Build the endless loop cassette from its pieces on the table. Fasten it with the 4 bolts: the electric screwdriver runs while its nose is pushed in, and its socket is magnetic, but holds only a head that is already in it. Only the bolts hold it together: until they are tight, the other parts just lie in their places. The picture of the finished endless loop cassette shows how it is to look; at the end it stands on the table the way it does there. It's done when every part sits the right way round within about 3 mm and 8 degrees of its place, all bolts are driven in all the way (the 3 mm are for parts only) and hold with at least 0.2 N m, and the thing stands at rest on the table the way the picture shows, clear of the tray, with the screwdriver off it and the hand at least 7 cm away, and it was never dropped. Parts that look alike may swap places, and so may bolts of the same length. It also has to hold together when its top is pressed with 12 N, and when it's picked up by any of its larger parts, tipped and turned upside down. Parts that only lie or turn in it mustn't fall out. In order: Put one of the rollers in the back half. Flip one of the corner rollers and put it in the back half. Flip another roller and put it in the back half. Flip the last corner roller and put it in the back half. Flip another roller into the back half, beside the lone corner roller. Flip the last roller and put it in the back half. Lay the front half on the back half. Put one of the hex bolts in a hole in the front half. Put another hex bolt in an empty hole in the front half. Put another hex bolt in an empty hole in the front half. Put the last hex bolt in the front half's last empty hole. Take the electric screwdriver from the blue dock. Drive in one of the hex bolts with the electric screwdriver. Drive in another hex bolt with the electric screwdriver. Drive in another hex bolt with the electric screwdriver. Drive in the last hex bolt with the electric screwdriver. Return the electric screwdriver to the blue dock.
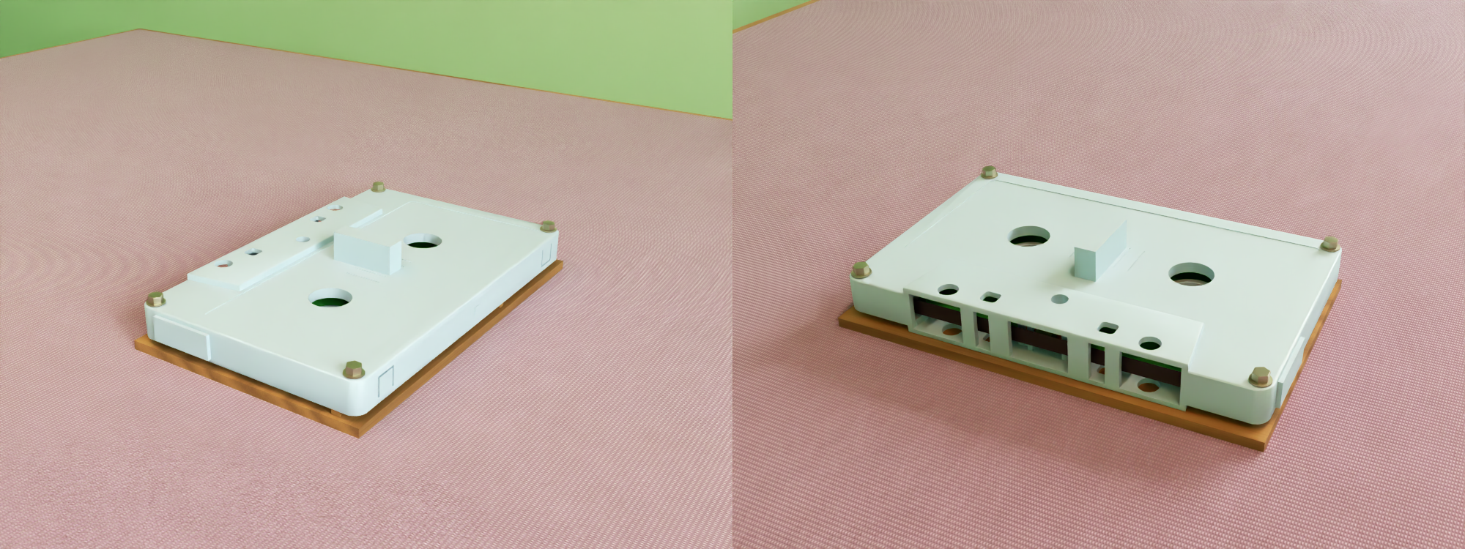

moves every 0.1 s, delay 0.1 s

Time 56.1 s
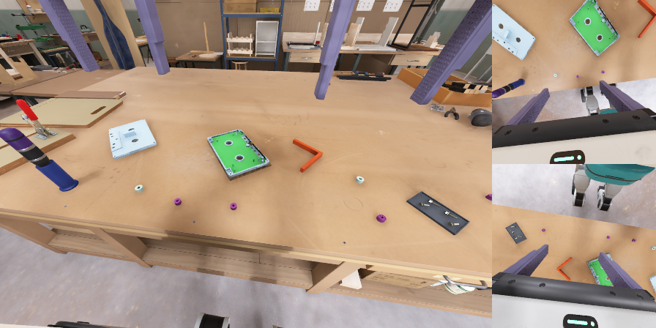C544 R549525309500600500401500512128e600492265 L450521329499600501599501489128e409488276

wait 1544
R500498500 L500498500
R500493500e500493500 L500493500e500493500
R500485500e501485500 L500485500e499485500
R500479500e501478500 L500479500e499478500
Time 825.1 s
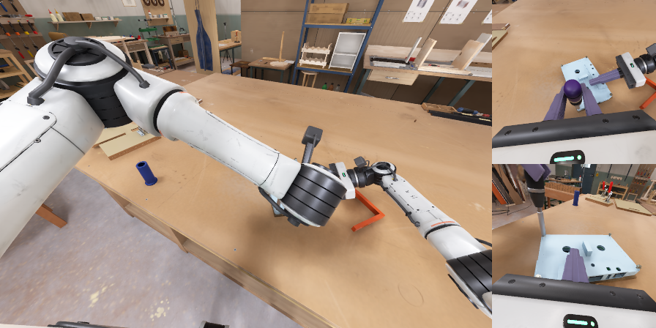C544 R550622346410541512513500599000e606582263 L531587327510568572599500486034e457518303

L526477502498514501500
L530483503498516500500
L532487503498516500500
L532492503499517500500
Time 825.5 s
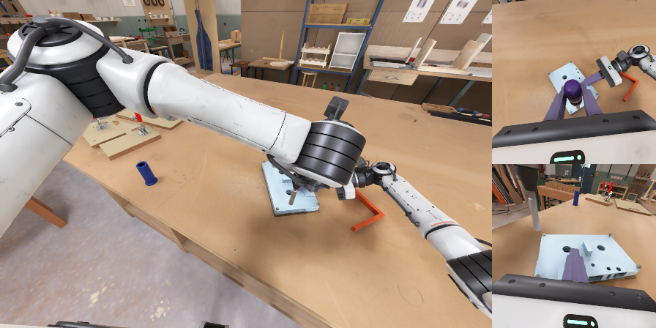C544 R550622346410541512513500599000e606582264 L545577328526572565593500463034e456514302

L532497502500517499500
L531501503501517498500
L531504502502517498500
L529507502502516499500
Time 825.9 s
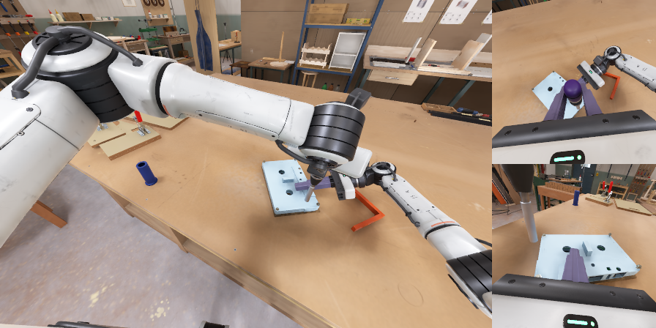C544 R550622346410541512513500599000e606582264 L557577330540571558582500443034e456516302

L527508502502514499500
L521508502502511498500
L514506501501507499500
L507503501501504499500
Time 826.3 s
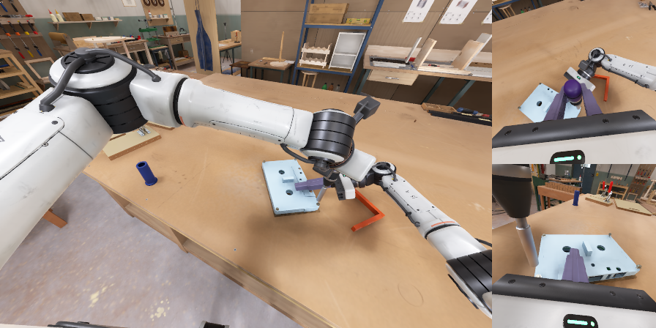C544 R550622346410541512513500599000e606582264 L568581331552569551569500428034e459522303

hold
L500501500500500500500
hold
hold
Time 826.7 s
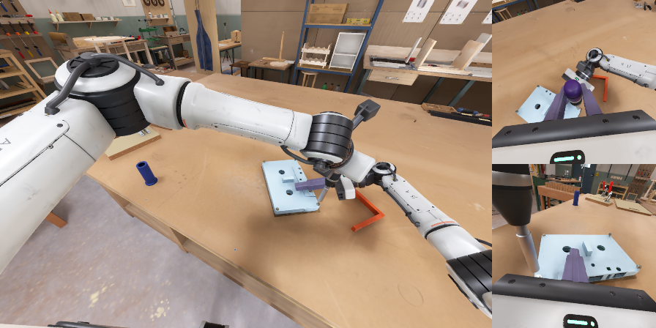C544 R550622346410541512513500599000e606582264 L569581331553568550568500427034e459522303

hold
hold
hold
hold
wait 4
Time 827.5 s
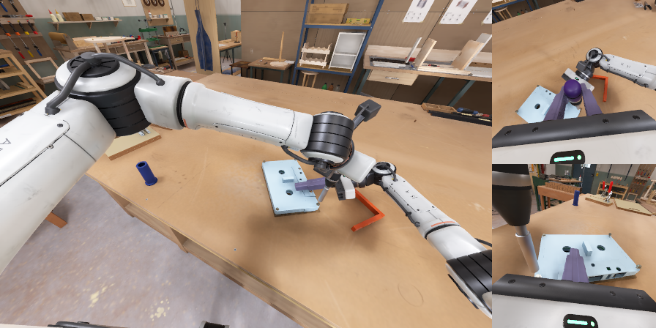C544 R550622346410541512513500599000e606582264 L569581331553568550568500427034e459522303

hold
hold
hold
hold
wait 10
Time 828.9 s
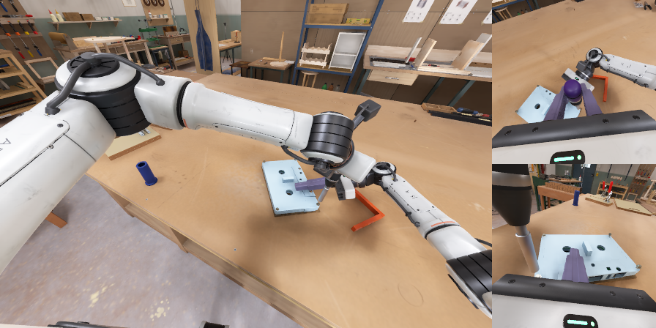C544 R550622346410541512513500599000e606582264 L569581331553568550568500427034e459522303

hold
hold
hold
hold
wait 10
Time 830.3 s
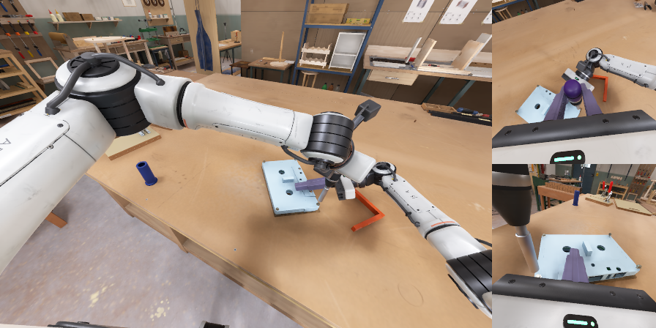C544 R550622346410541512513500599000e606582264 L569581331553568550568500427034e459522303

hold
hold
hold
hold
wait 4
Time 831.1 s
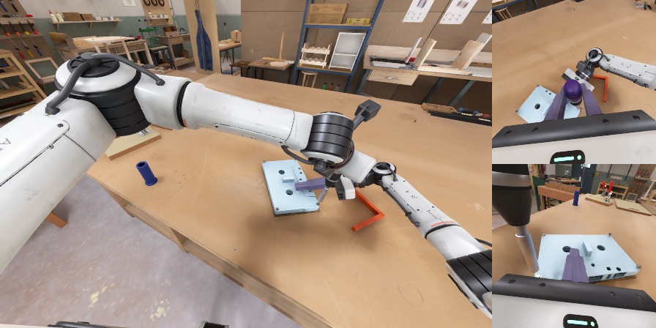C544 R550622346410541512513500599000e606582264 L569581331553568550568500427034e459522303

hold
hold
hold
hold
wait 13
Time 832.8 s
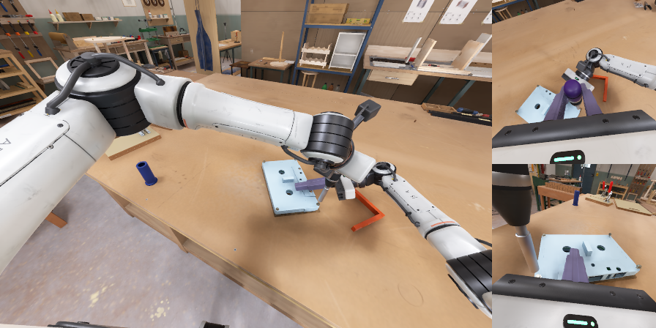C544 R550622346410541512513500599000e606582264 L569581331553568550568500427034e459522303

hold
hold
hold
hold
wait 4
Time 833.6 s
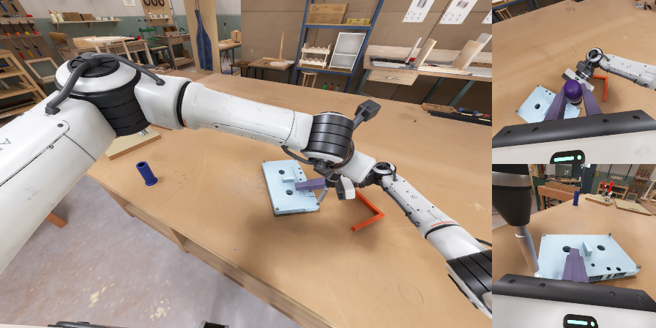C544 R550622346410541512513500599000e606582264 L569581331553568550568500427034e459522303

hold
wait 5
L500502500
L500504500
L500505500
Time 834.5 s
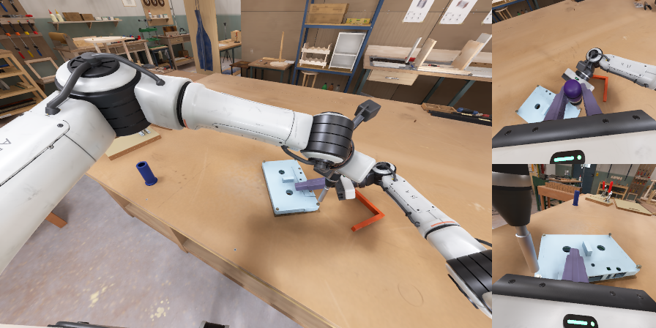C544 R550622346410541512513500599000e606582264 L569582331553568550568500427034e459523304

L500505501
L500505501
L500505501
L500505500
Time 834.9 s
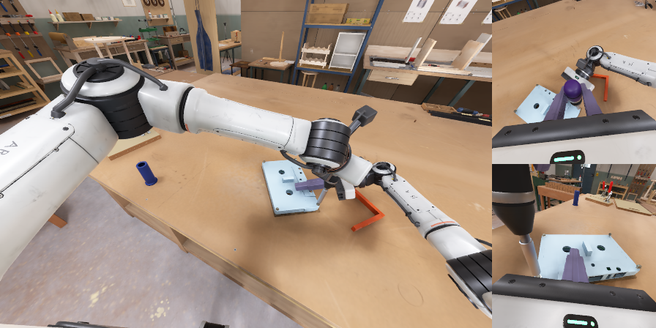C544 R550622346410541512513500599000e606582264 L569584331553568550568500427034e459524304

L499505500
L499506499
L499506500
L498506499
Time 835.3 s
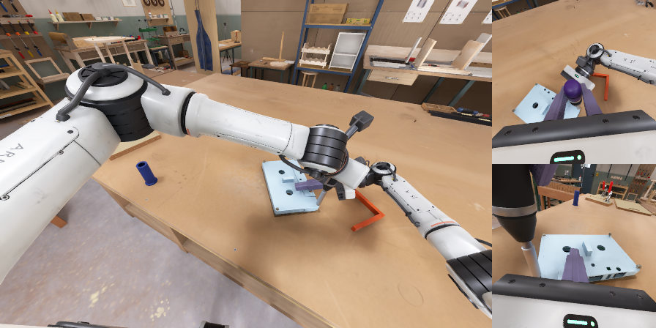C544 R550622346410541512513500599000e606582264 L569586331554568550568500427034e459525304

L498508499
L498510499
L499510499
L500511499
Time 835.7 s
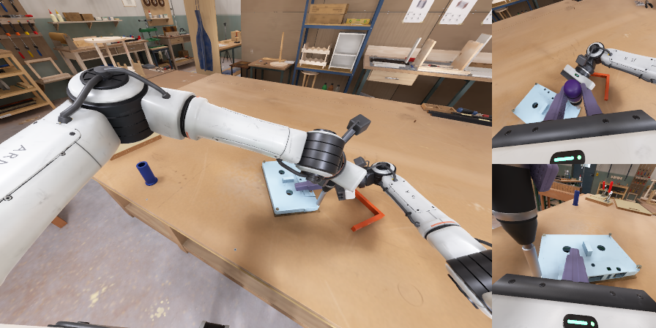C544 R550622346410541512513500599000e606582264 L568587331554567551568500427034e459526304

L499513499
L499510499
hold
L498510499498500501500
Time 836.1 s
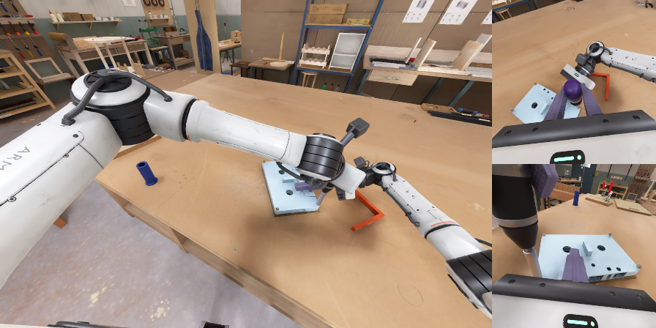C544 R550622346410541512513500599000e606582264 L569588331554567551568501427034e459527305

hold
hold
hold
L499510499
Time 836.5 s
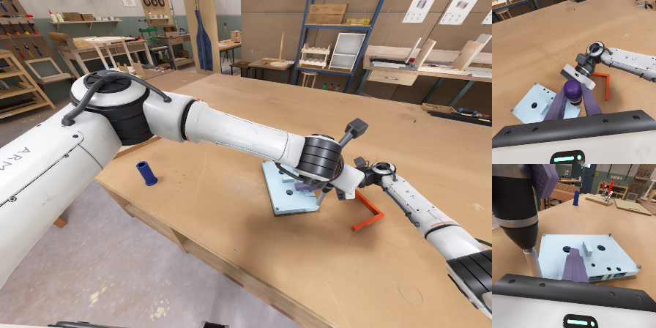C544 R550622346410541512513500599000e606582264 L569588331555566551568500427034e459527305

hold
L499510499
hold
L499510499
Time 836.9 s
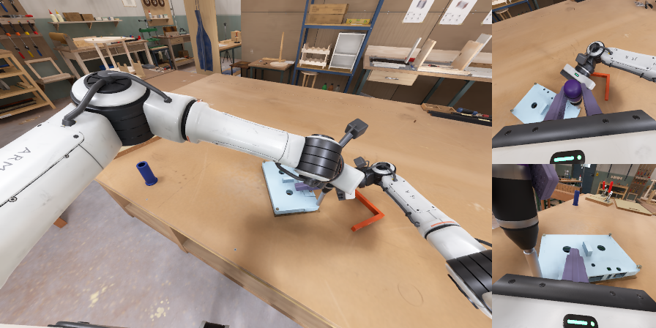C544 R550622346410541512513500599000e606582264 L569589331555566551568500427034e459527305

hold
L499510499
hold
L498511499
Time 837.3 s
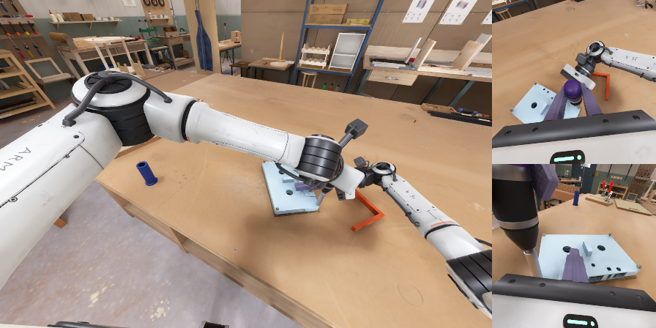C544 R550622346410541512513500599000e606582264 L569589331555566551568500427034e459527305

hold
hold
L499511499
L499512499
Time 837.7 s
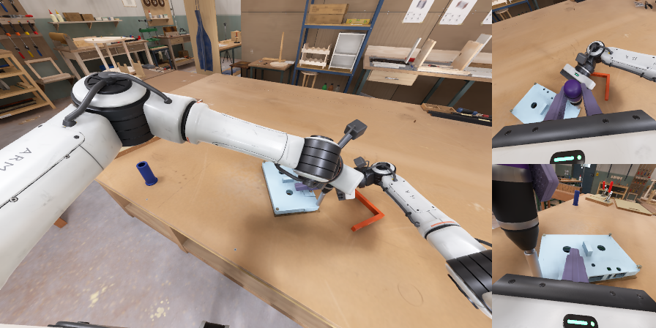C544 R550622346410542512513500599000e606582264 L569589331555566551568500427034e459528305

hold
hold
L499512499
hold
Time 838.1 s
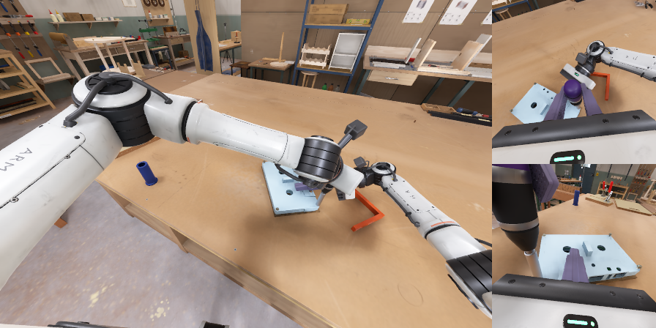C544 R550622346410542512513500599000e606582264 L569589331555566551568500427034e459528305

hold
hold
hold
hold
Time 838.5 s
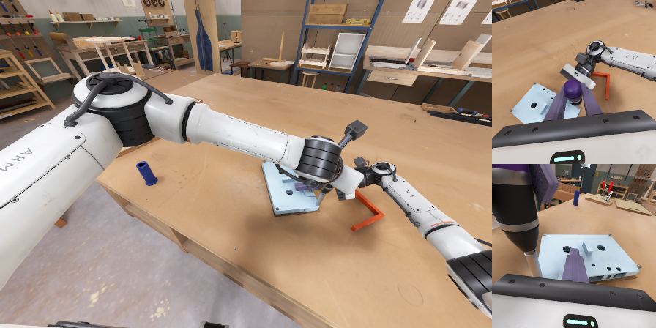C544 R550622346410542512513500599000e606582264 L569589331555566551568500427034e459528305

hold
hold
hold
hold
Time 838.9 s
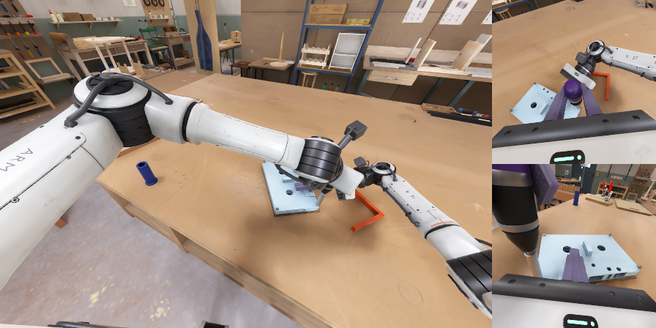C544 R550622346410542512513500599000e606582264 L569590331555566551568500427034e459528305

hold
hold
hold
hold
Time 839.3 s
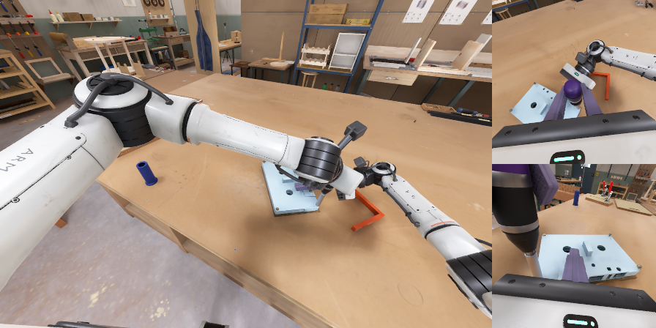C544 R550622346410541512513500599000e606582264 L569590331555566551568500427034e459528305

hold
hold
hold
hold
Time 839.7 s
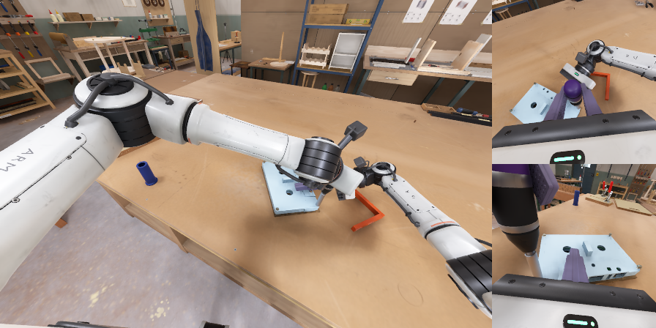C544 R550622346410542512513500599000e606582264 L569590331554566551568500427034e459528305

hold
hold
hold
hold
hold
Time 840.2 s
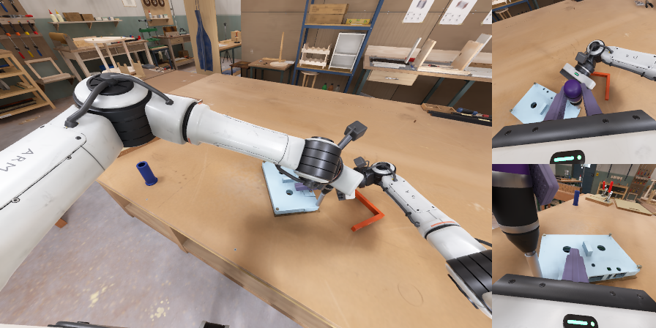C544 R550622346410542512513500599000e606582264 L569590331554566551568500427034e459528305

hold
hold
hold
hold
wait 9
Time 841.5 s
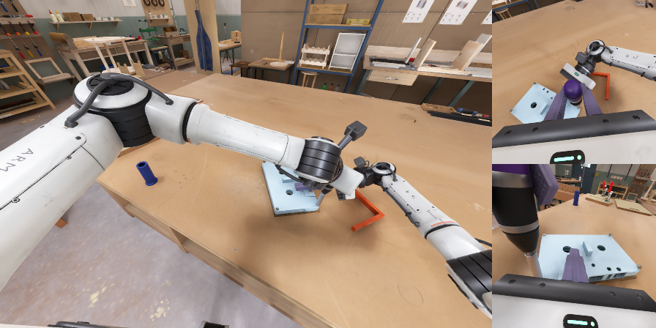C544 R550622346410542512513500599000e606582264 L569590331555566551568500427034e459528305

hold
hold
hold
hold
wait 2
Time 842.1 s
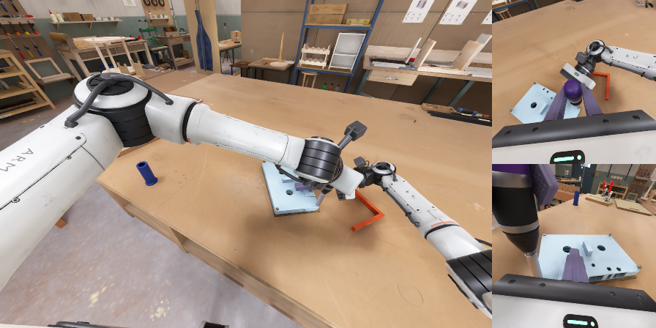C544 R550622346410542512513500599000e606582264 L569590331555566551568500427034e459528305

hold
hold
hold
hold
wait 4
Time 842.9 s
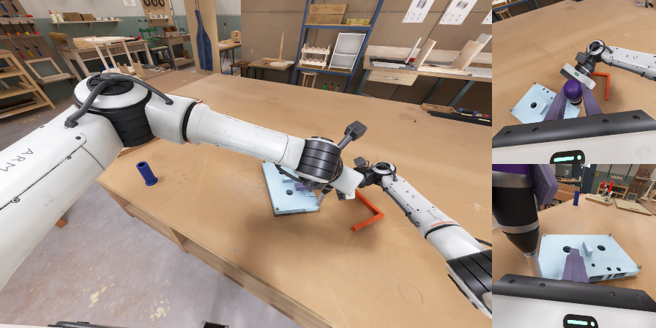C544 R550622346410542512513500599000e606582264 L569590331555566551568500427034e459528305

hold
hold
hold
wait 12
L499507499
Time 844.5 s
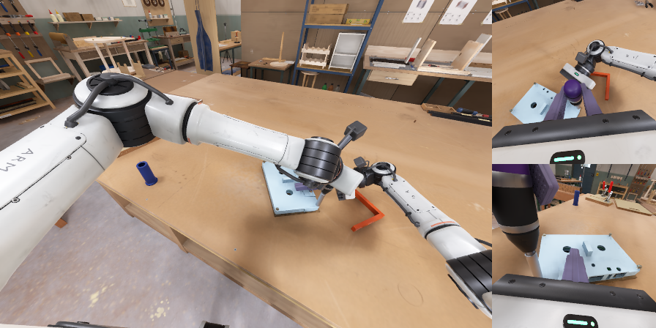C544 R550622346410542512513500599000e606582264 L569590331555566551568500427034e459528305

L498500499
L498488498
L498475498
R501502499 L500461498
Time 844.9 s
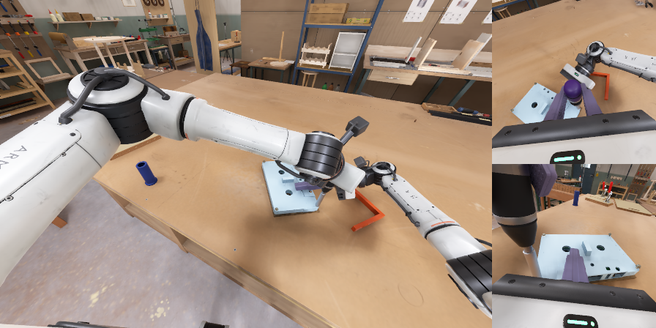C544 R550622346410541512513500599000e606582263 L568586330554568550568500427034e458526304

R502495499 L500460500
R510488498499501498500 L501468501
R525481496499501497500 L500477500
R537479490498503494514 L500486499
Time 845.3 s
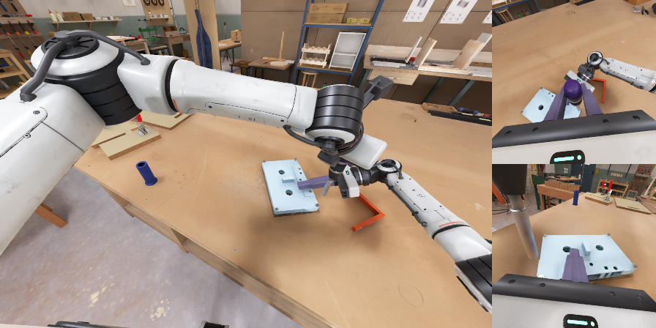C544 R555617345411544512514501599000e610580262 L568570330553568550568500427034e457516302

R541479482495505488508
R540482476492507482513 L500498500
R537482473491509479500
R536484471490509478513
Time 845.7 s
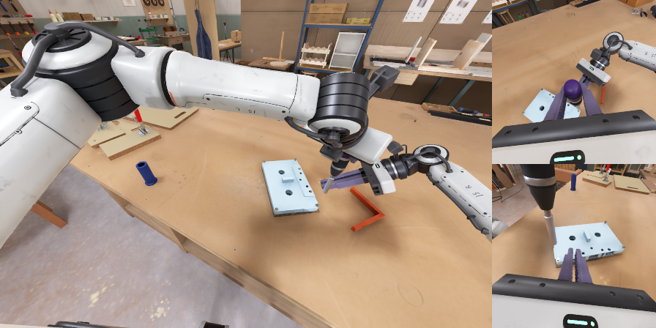C544 R573609335427566516526505596007e626570249 L568569330554568550568500427034e457516302

R536486470490509478500
R536487471490509478507
R536489471490509478500
R536490472490510478506
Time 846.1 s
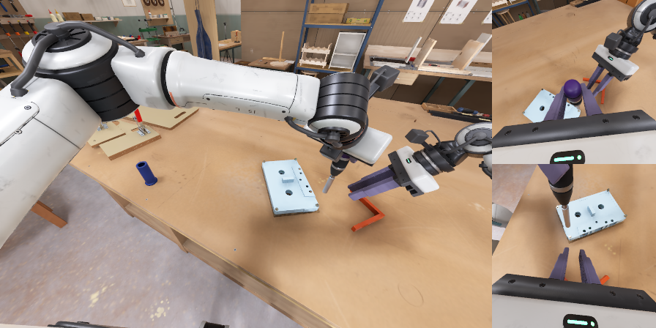C544 R587604324452586514540507591026e633561243 L568569330554568550568500427034e457516302

R537492472490510477500
R535492472490509478506
R532492474490508480500
R527493478492507484500
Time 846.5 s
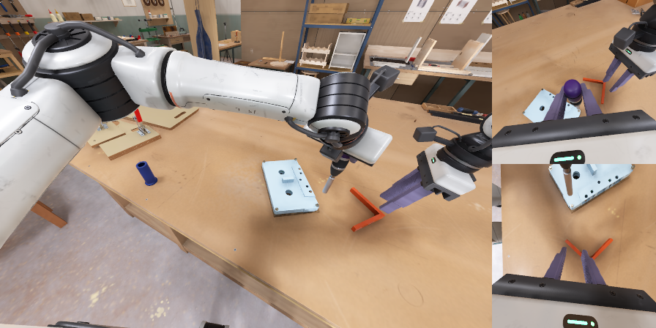C544 R603600312485599506555503584038e636553239 L568569330554568550568500427034e457516302

R518495485495505489500
R510498492496502493500
R504499497498501497500
R500500499499500500505
